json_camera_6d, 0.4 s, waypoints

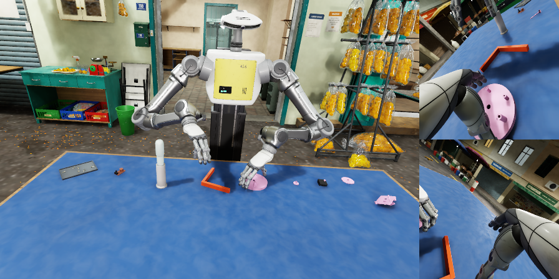R -33 76 947, 9 99 12, 39 8 -92, 104, tips 9 -10 133, 25 112 135, 6 113 135, -11 113 131. L 200 185 1065, -5 90 43, 76 -25 60, 104, tips 7 24 126, 25 -127 125, 7 -127 126, -11 -128 122. Base. Camera 628, 5 -90 -43
{"right": {"position": [-0.033, 0.076, 0.947], "rotation": [0.918, -0.134, 0.374, 0.386, 0.076, -0.919], "gripper": 0.104, "thumb": [0.009, -0.010, 0.133], "index": [0.025, 0.112, 0.135], "middle": [0.006, 0.113, 0.135], "ring": [-0.011, 0.113, 0.131]}, "left": {"position": [0.200, 0.185, 1.065], "rotation": [-0.648, -0.358, 0.672, 0.760, -0.246, 0.602], "gripper": 0.104, "thumb": [0.007, 0.024, 0.126], "index": [0.025, -0.127, 0.125], "middle": [0.007, -0.127, 0.126], "ring": [-0.011, -0.128, 0.122]}, "base": [0.000, 0.000, 0.000]}

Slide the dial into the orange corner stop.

{"right": {"position": [-0.033, 0.076, 0.947], "rotation": [0.918, -0.134, 0.374, 0.386, 0.076, -0.919], "gripper": 0.104, "thumb": [0.009, -0.010, 0.133], "index": [0.025, 0.112, 0.135], "middle": [0.007, 0.113, 0.135], "ring": [-0.011, 0.113, 0.131]}, "left": {"position": [0.200, 0.189, 1.067], "rotation": [-0.648, -0.357, 0.673, 0.760, -0.243, 0.603], "gripper": 0.104, "thumb": [0.007, 0.026, 0.125], "index": [0.025, -0.127, 0.125], "middle": [0.007, -0.127, 0.126], "ring": [-0.011, -0.129, 0.122]}, "base": [0.000, 0.000, 0.000]}
